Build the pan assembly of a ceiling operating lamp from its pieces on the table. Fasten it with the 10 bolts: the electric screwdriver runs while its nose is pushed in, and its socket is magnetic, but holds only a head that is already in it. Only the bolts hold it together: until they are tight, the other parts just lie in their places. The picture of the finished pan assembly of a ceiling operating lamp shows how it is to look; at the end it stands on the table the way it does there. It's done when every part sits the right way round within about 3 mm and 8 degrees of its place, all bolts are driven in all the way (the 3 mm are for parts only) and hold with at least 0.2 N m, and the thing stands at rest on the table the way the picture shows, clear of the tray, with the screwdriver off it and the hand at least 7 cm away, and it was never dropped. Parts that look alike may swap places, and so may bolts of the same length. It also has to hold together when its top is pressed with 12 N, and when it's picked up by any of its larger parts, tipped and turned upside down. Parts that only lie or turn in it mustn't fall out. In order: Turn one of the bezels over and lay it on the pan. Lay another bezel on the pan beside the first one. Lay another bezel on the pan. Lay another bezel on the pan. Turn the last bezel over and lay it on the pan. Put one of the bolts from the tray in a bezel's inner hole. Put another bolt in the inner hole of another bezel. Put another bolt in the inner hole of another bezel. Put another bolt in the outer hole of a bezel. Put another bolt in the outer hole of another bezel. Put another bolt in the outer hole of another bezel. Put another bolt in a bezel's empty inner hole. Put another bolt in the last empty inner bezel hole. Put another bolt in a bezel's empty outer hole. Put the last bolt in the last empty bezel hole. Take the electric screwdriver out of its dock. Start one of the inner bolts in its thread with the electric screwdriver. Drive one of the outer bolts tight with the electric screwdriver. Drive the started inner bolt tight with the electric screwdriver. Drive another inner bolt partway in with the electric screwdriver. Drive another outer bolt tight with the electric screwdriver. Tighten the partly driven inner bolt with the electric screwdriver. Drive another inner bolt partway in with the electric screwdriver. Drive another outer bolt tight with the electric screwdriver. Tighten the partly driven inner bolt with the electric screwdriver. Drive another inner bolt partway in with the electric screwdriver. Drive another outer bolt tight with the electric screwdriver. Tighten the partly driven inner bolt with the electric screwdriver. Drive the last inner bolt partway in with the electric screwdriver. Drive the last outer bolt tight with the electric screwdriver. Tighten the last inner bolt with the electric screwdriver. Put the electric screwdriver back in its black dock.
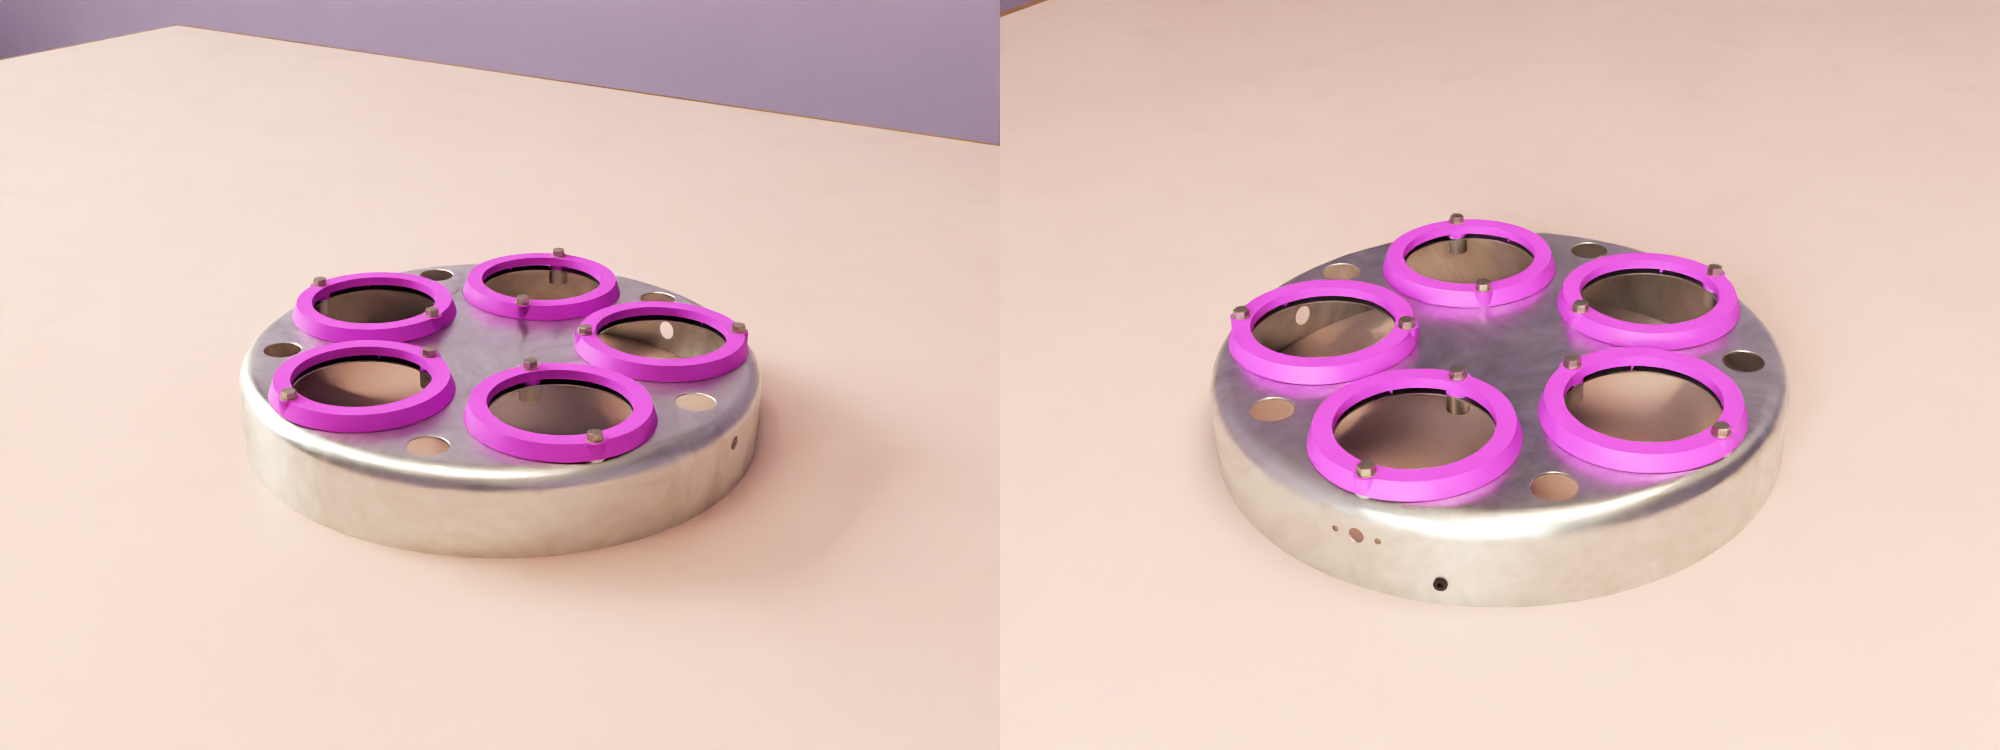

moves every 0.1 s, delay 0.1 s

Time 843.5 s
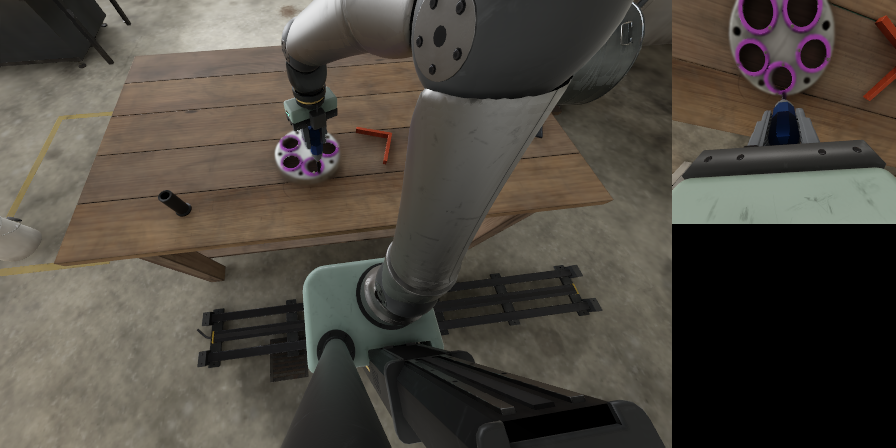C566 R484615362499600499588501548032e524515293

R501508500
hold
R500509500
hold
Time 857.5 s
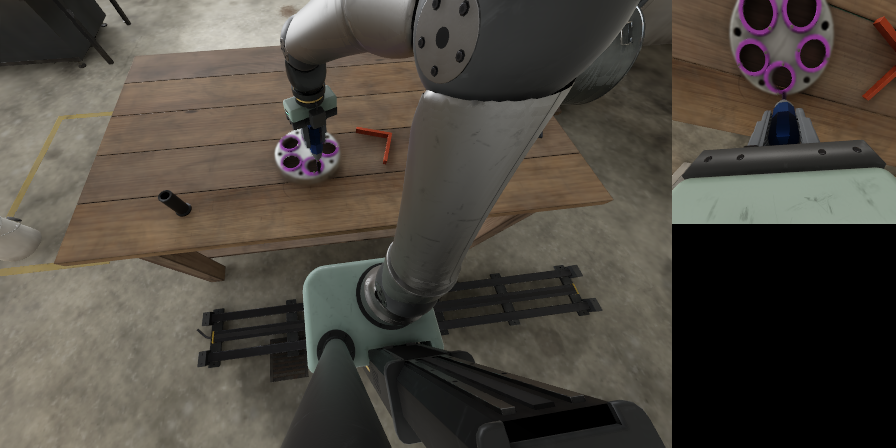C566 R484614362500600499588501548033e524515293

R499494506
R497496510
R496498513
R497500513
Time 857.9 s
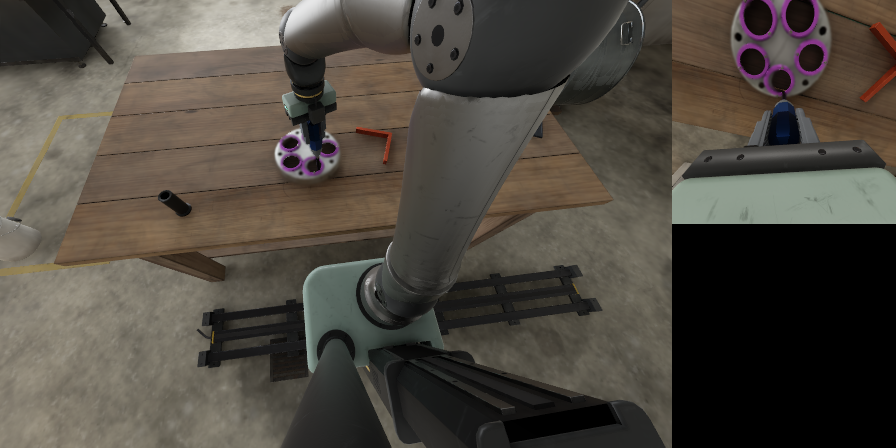C566 R483612365500600499588501548033e523516296

R498501511
R498503508
R499505504
R500505501
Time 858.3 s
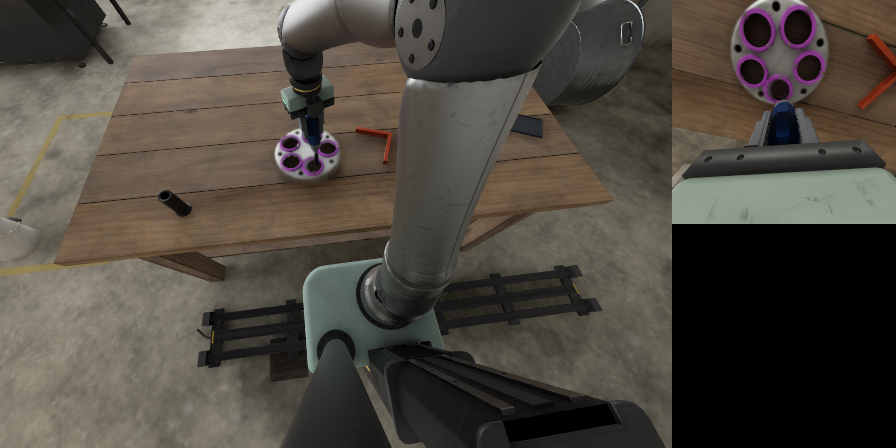C566 R482613369500600499588501548033e523517299

R501503500
hold
hold
hold
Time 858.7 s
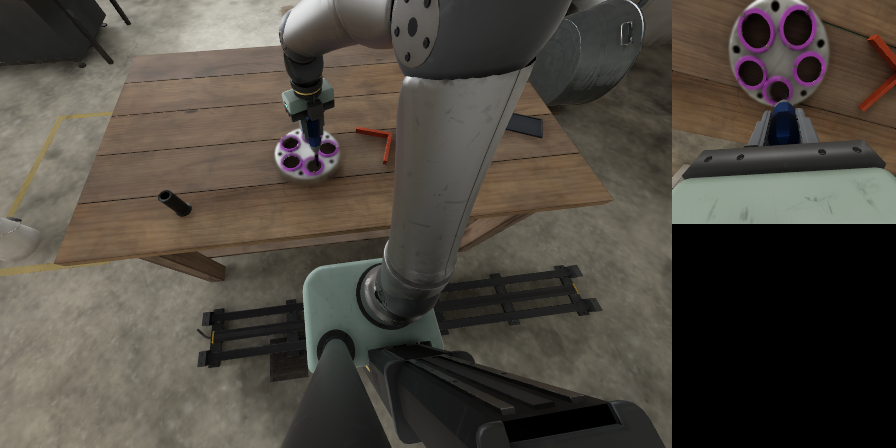C566 R483615370500600499588501548033e522517299

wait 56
R501499500
R502499500
R504498499
R505497499
R504498501
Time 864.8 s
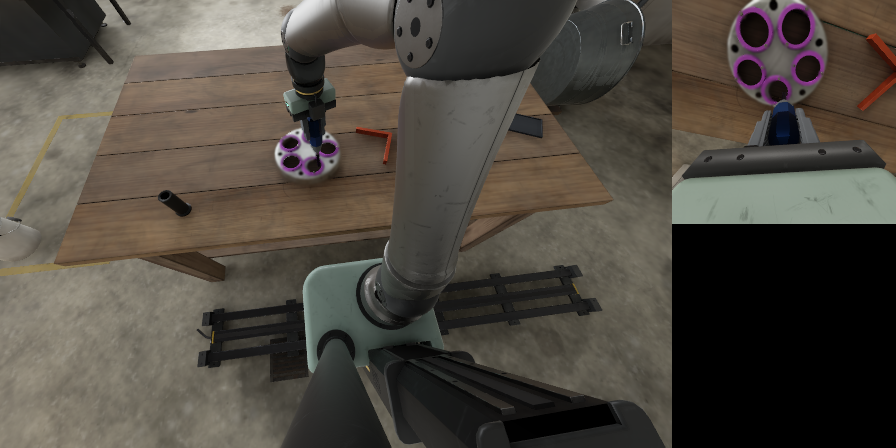C566 R484615369500600499588501548033e523517299

R503499502
R502498502
R502498502
R502499502
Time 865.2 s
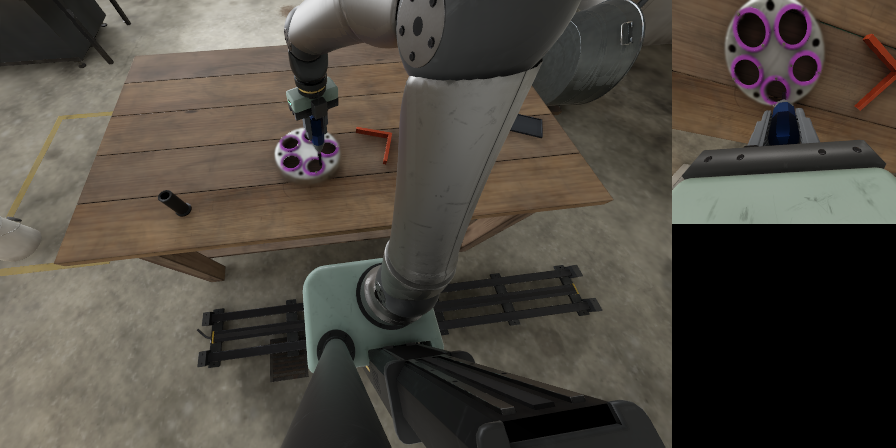C566 R485614370500600499588501548033e523517299

R501500502
R501499502
R501499502
hold
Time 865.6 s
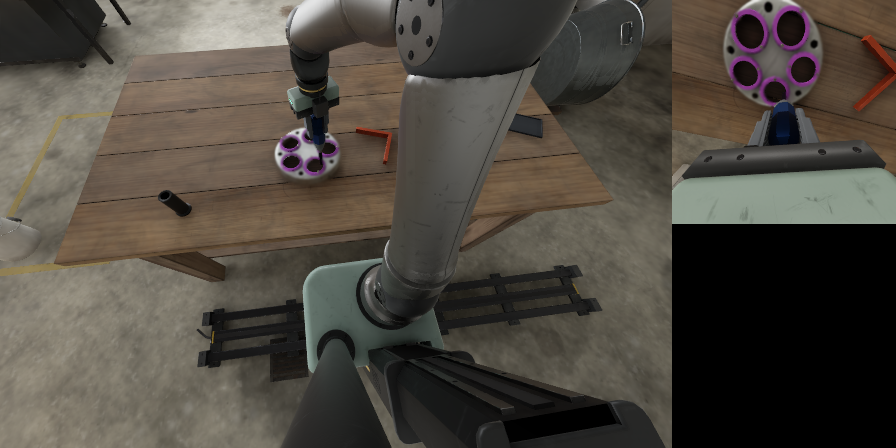C566 R486614371500600499588501548033e523517300

R500499501
hold
hold
hold
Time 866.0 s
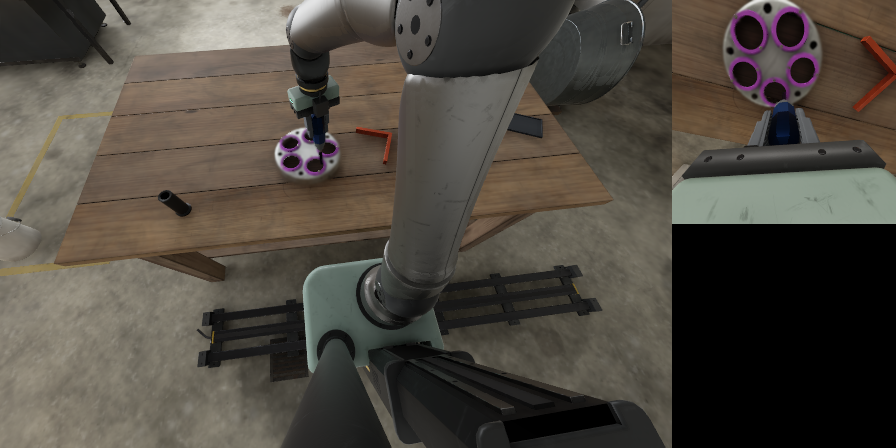C566 R486615371500600499588501548033e523517300

hold
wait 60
R501499500
hold
R501499500
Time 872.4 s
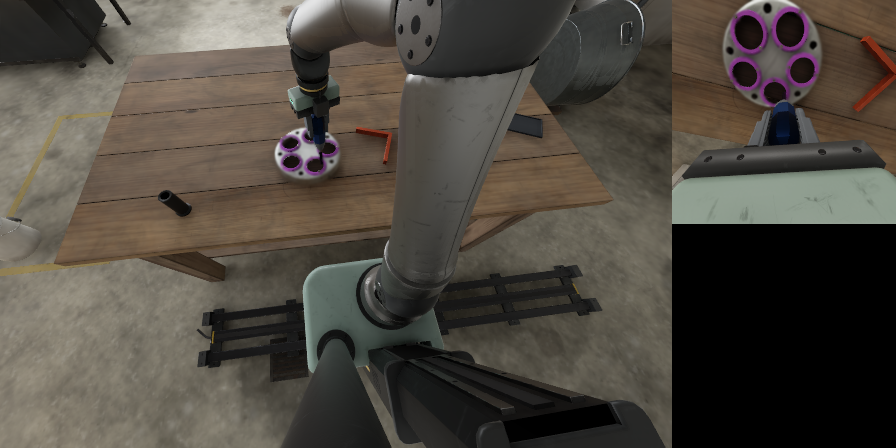C566 R486615371500600499588501548033e523517300

R501499500
hold
hold
hold
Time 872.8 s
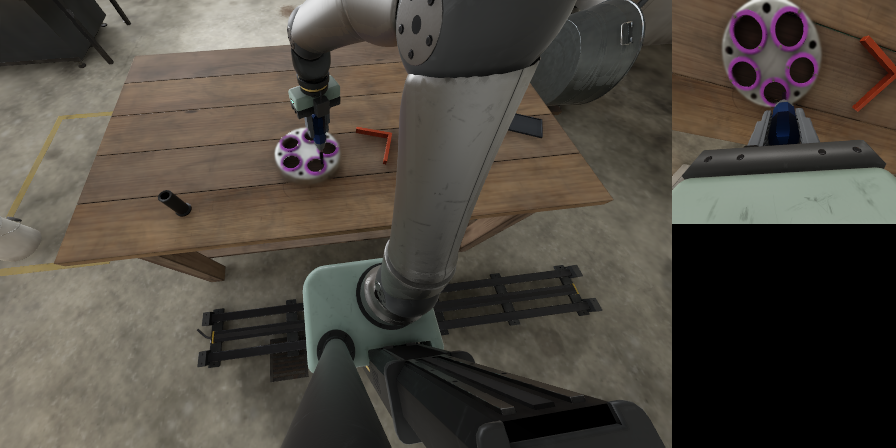C566 R486615372500600499588501548033e523517300

hold
hold
hold
hold
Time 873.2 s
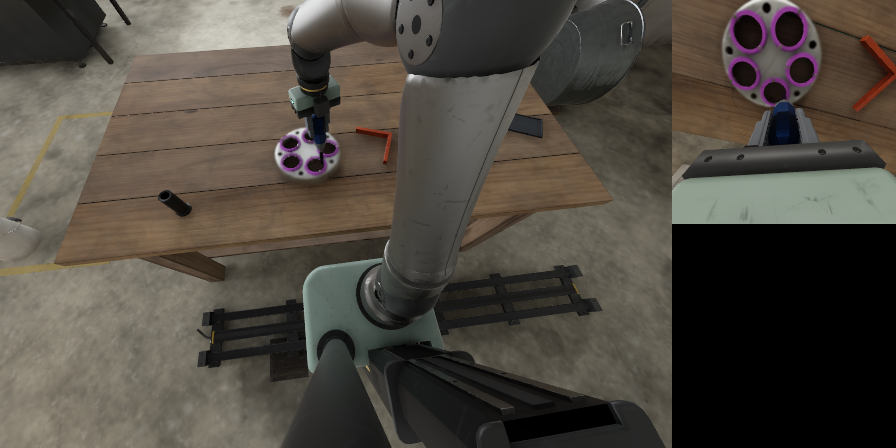C566 R486615372500600499588501548033e523517300

hold
hold
hold
hold
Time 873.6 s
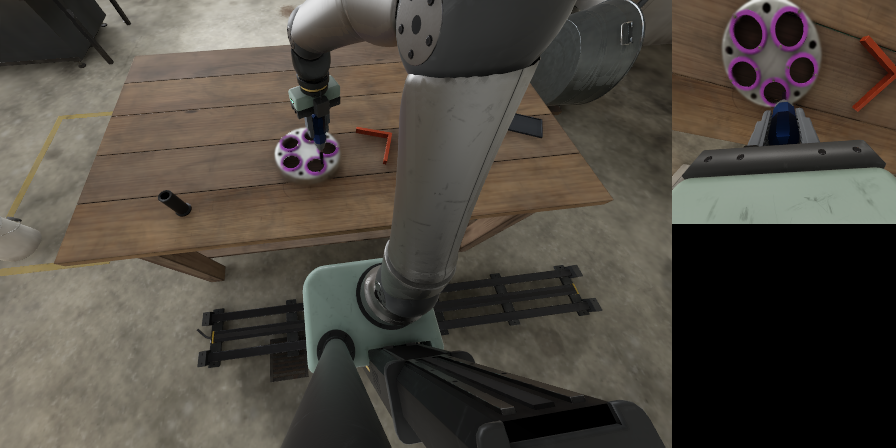C566 R486615372500600499588501548033e523517300

hold
hold
hold
hold
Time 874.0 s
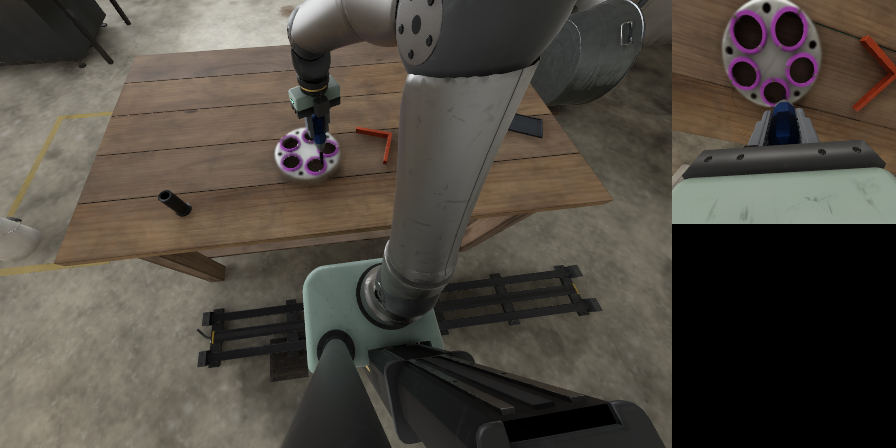C566 R486615372500600499588501548033e523517300

hold
hold
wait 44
R499499500
R498497500
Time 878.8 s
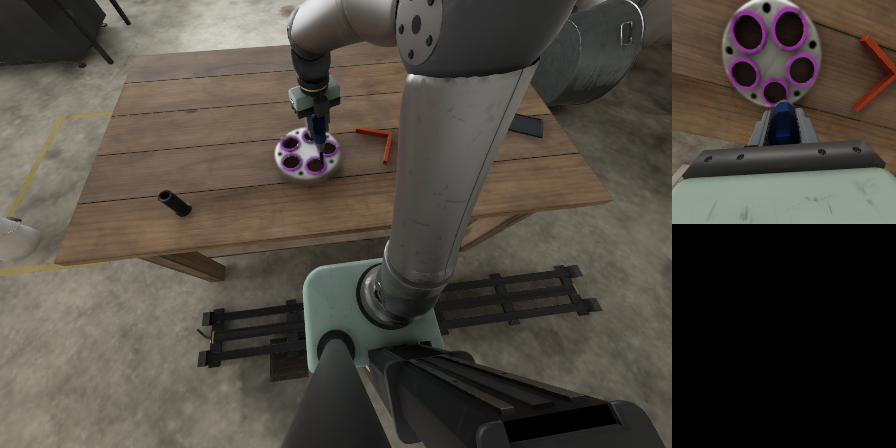C566 R486615372500600499588501548033e523517300

R497495499
R498490498
R499486498
R499486494
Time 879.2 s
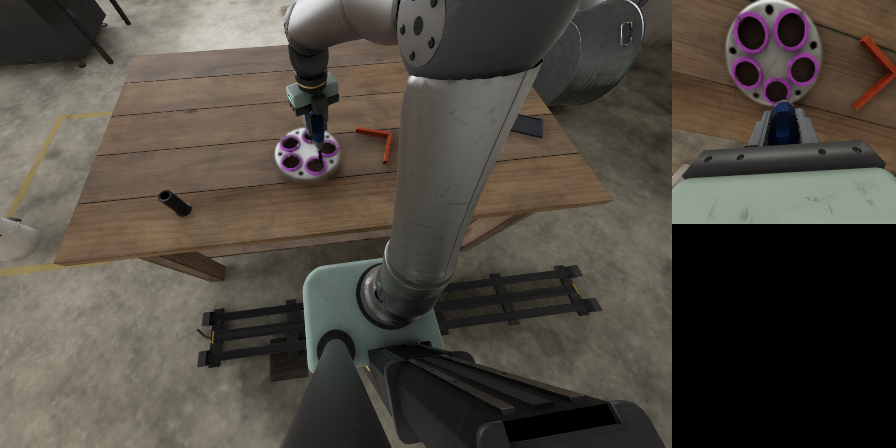C566 R485612371500600499588501548033e523517299

R498491487
R498495483
R498498484
R499499489
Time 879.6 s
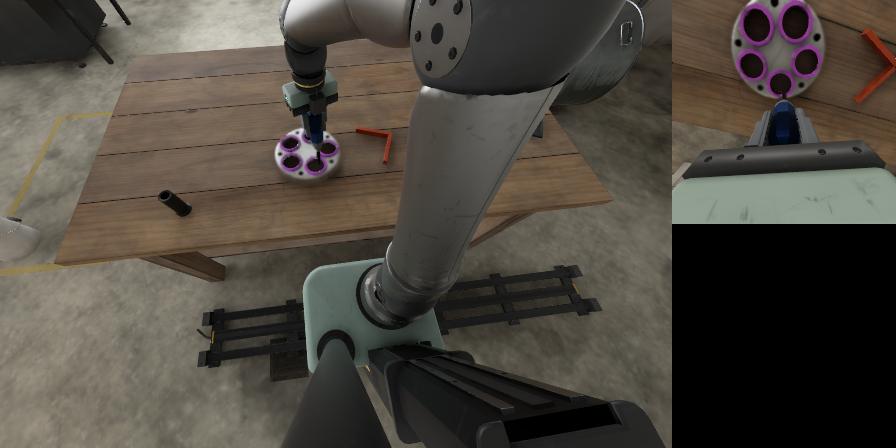C566 R485609366500600499588501548033e524515294

R499500495
hold
R500500500
hold
hold
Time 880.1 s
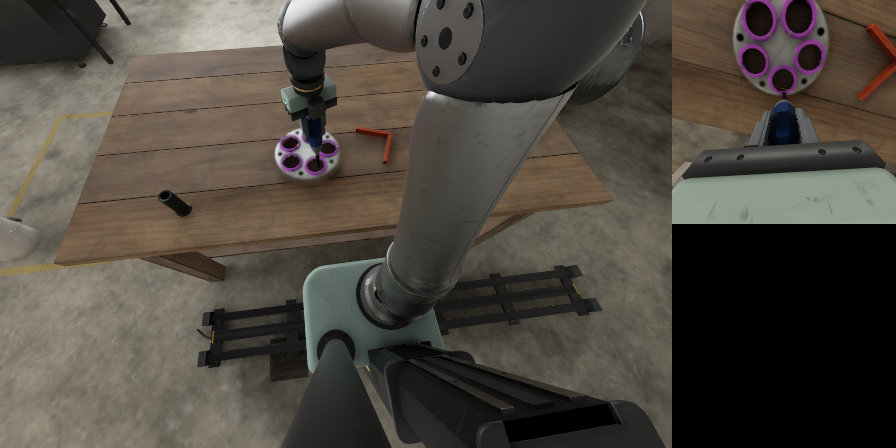C566 R484609364500600499588501548033e525515292

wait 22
R500500498
R501501497
R501502496
R501503497
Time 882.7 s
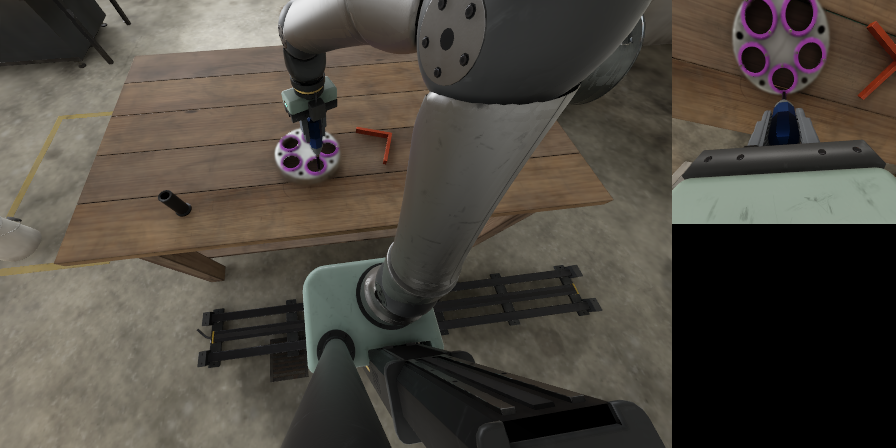C566 R484610363500600499588501548033e525515292

R501504498
R500505499
R500504499
R499503499
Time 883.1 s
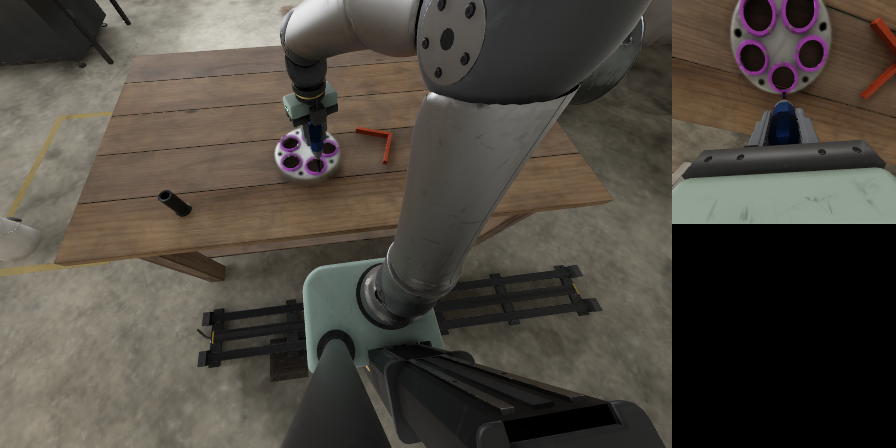C566 R485612362500600499588501548033e525515292

R500504499
R500504500
hold
hold
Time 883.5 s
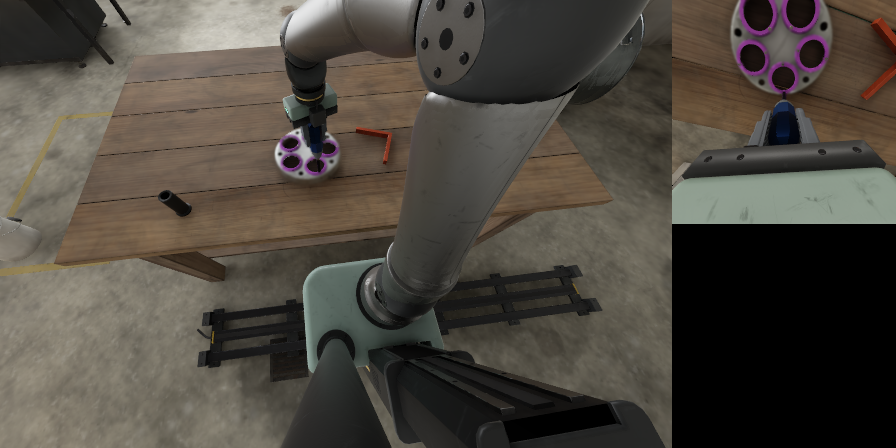C566 R484612362500600499588501548033e525515292

hold
R500502500
hold
hold
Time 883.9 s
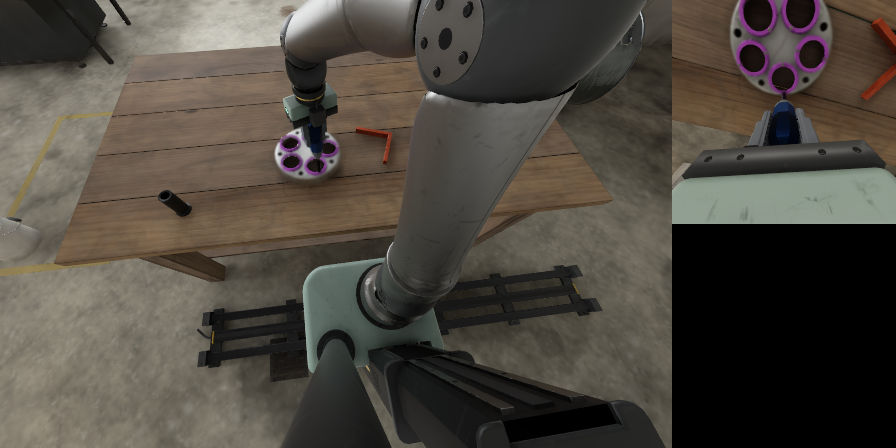C566 R484613362500600499588501548033e525515292

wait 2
R500500499
R500499499
R500499500
hold
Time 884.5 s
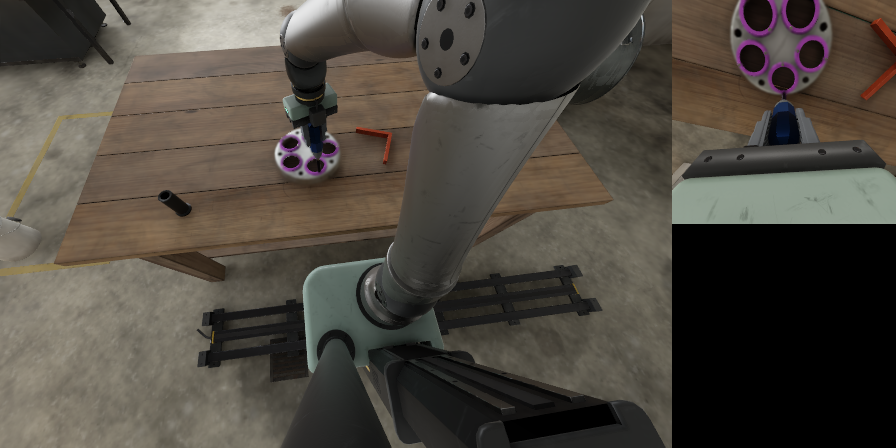C566 R484612362500600500588500548033e525515292

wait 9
R500500500
R500501500
R500502500
R500503500
R500503500
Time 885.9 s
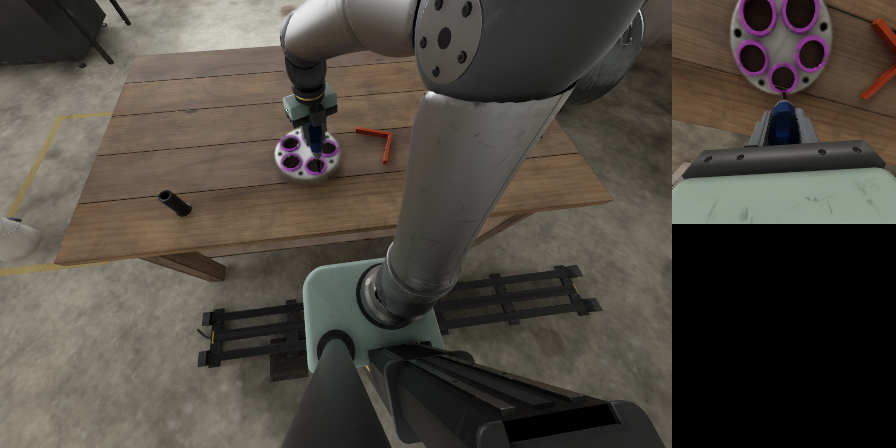C566 R484613362500600499588501548033e525515292

R500503500
hold
R500503500
hold
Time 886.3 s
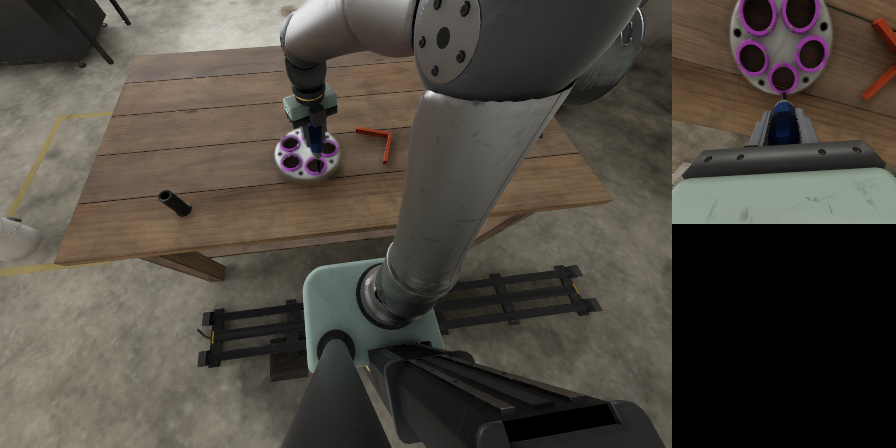C566 R484613362500600499588501548033e524515293

hold
R500502499
hold
hold
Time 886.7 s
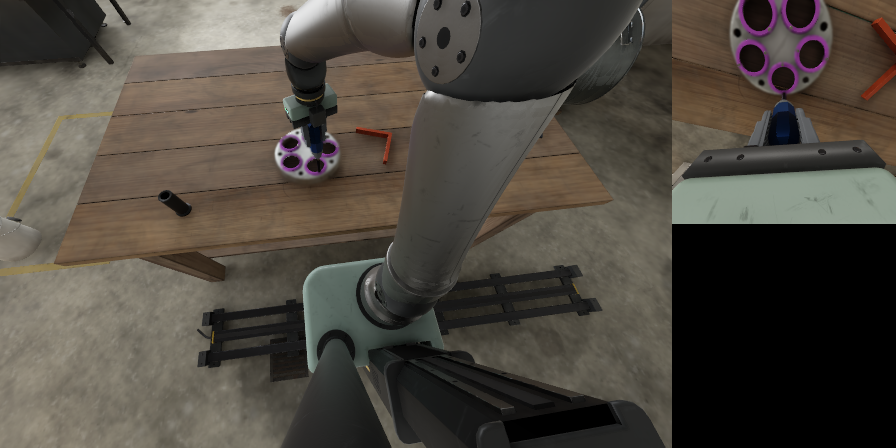C566 R484613362500600499588500548033e525515292

R500503500
hold
hold
R500503499
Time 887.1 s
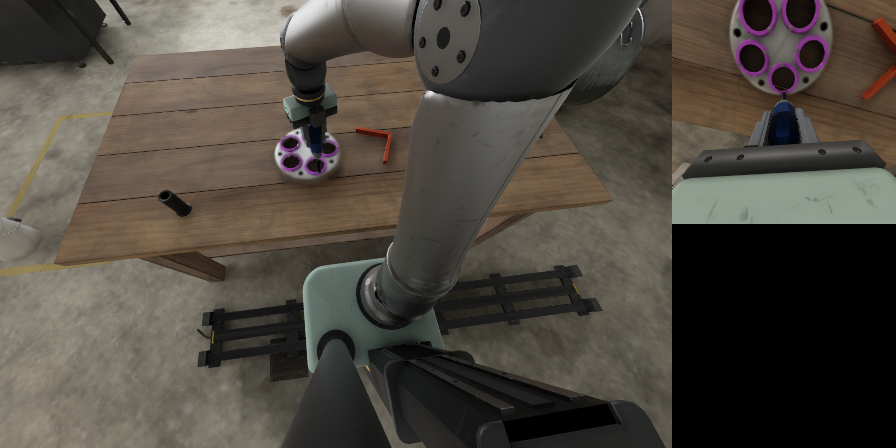C566 R484613362500600499588500548033e524515292

hold
hold
hold
R499503500
